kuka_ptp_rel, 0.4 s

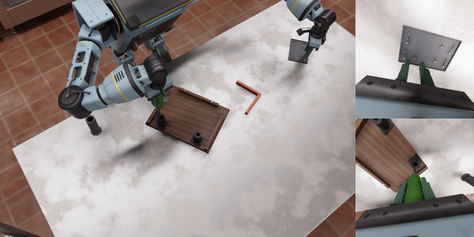R joints 110 47 -65 123 -87 108 -104, 420 -200 935, -2 1 -100, 0 -100 -1, 33. L joints 109 64 -85 55 -91 81 -150, 542 614 797, 1 0 -100, -62 78 -1, 26. Torso joints 351. Base. Camera 986 -524 1961, -39 29 -88, 59 81 1

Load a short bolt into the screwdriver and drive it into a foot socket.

R: PTP_REL {A1 -0.90, A2 0.20, A3 -0.44, A4 0.16, A5 -1.08, A6 -0.64, A7 -0.32}
R: GRIP(0.0)
L: PTP_REL {A1 0.02, A2 -0.09, A3 -0.01, A4 -0.11, A5 -0.02, A6 0.03, A7 -0.01}
